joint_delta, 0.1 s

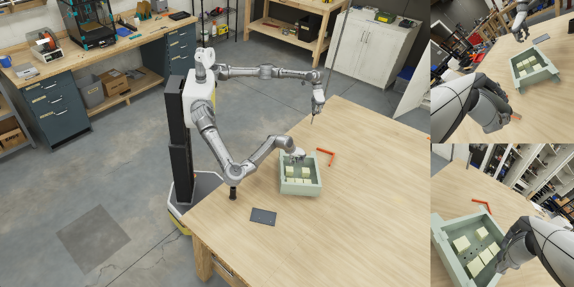R joints 37 62 -40 117 50 -66 36, 645 -287 223, 0 -1 -100, 94 34 0, 1, tips 18 38 122, 19 63 124, 7 47 80, -11 44 71. L joints 77 33 -47 59 91 -78 -38, 801 115 319, 1 7 -100, -26 96 6, 21, tips 16 -31 133, 27 -67 134, 7 -70 134, -11 -46 60. Torso joints 772. Base. Camera 286 -1590 1554, -7 73 -68, 100 8 -1

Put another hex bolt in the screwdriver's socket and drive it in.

R501499500499500501499500t500500500i500499500m500500500r500500500 L502499500496500499498486t492465485i497512496m499518491r500501500 B500500500
